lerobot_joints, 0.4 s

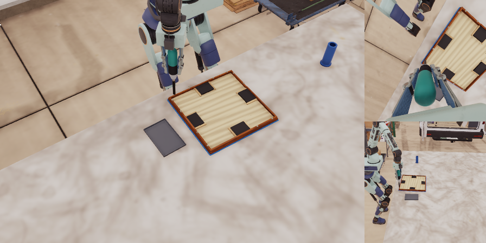R joints 30 21 -12 116 6 43 -2, 350 -270 167, -1 1 -100, 69 72 0, 35. Torso joints 344. Base. Camera 1214 -797 1099, -53 34 -78, 56 83 -1
{"j1.pos": 30.2, "j2.pos": 21.4, "j3.pos": -11.7, "j4.pos": 116.5, "j5.pos": 6.3, "j6.pos": 43.4, "j7.pos": -1.9, "grip.pos": 26, "t1.pos": 343.6, "forward.pos": 0.0, "left.pos": 0.0, "turn_left.pos": 0.0}

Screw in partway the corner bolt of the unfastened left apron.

{"j1.pos": 30.1, "j2.pos": 21.2, "j3.pos": -11.8, "j4.pos": 116.5, "j5.pos": 6.2, "j6.pos": 43.6, "j7.pos": -1.8, "grip.pos": 0, "t1.pos": 343.7, "forward.pos": 0.0, "left.pos": -0.2, "turn_left.pos": 0.0}
